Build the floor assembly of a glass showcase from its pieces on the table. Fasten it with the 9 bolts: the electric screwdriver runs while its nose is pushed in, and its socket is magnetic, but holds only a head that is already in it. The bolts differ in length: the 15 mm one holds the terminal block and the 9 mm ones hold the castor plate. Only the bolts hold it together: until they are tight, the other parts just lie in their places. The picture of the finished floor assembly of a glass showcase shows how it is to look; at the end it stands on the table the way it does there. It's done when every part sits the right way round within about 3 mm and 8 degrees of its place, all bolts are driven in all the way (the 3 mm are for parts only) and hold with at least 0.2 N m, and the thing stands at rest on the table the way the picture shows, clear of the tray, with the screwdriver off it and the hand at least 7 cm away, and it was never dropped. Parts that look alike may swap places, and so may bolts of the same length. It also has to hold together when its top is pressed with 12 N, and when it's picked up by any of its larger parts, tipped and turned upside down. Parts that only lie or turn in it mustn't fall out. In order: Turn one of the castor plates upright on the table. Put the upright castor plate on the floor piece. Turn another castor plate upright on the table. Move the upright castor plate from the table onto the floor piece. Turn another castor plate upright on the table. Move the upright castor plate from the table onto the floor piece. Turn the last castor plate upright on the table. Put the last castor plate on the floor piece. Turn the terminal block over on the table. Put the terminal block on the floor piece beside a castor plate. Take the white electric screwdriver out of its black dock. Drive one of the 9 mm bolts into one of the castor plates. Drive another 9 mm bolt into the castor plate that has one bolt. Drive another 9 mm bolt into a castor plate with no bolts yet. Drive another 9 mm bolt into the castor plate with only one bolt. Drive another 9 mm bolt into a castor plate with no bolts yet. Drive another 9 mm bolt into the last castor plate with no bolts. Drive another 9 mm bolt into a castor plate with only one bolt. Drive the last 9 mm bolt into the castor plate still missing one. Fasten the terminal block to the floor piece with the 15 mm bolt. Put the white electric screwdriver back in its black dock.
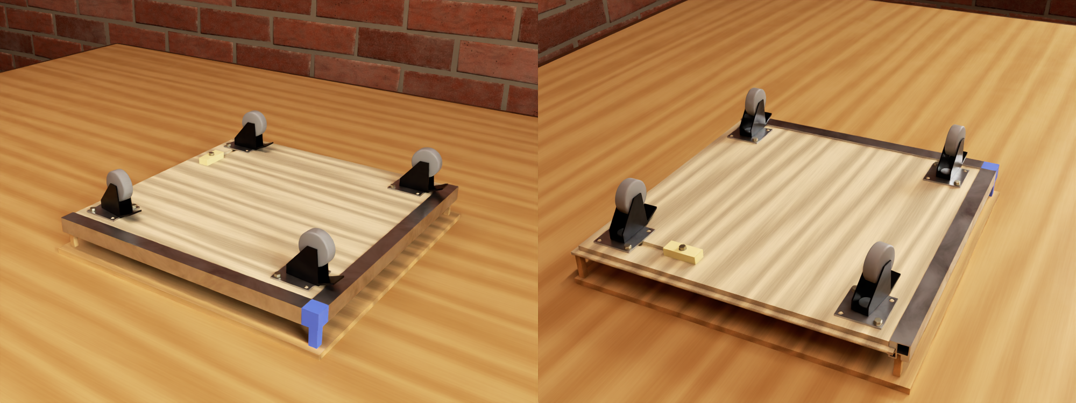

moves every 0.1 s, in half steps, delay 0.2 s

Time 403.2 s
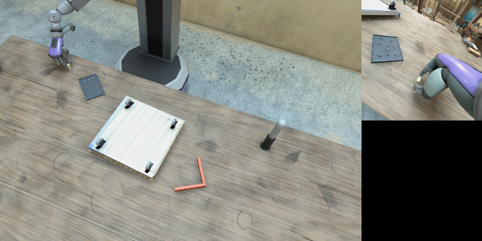C558 R368769501525596493473500404011t515526622i515569623m506536587r491531579l482532570e377712548

R500500502
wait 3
Rt500501500i500497500
Rt500505500i500494499
Ri500494499
Rt500505500
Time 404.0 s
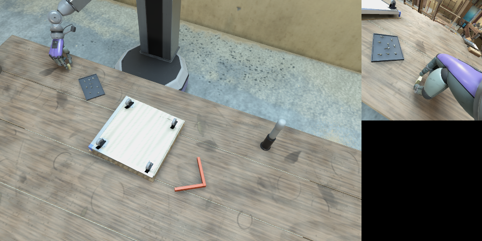C558 R368769501525597493473500404010t515527622i515567623m506536587r491531579l482532570e377713548

Rt500504500i500501500
Rt500504500
Rt500504500
Rt500504500
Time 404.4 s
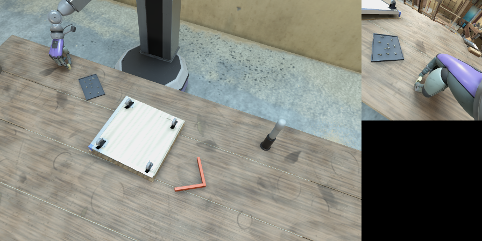C558 R368769501525597493473500404002t515533622i516564622m506536587r491531579l482532570e377713548

Rt500504500i500503501
Rt500504500i500506501
Rt500504500
Rt500504500
